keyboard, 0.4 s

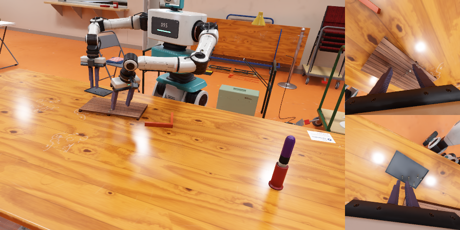R -419 520 1377, 0 100 -6, 100 0 -8, 17. L -223 520 1133, -24 93 28, -76 0 -65, 71. Base. Camera 570, 3 44 90, 100 -7 0

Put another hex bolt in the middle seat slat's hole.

R> f13 w17 q4 x3
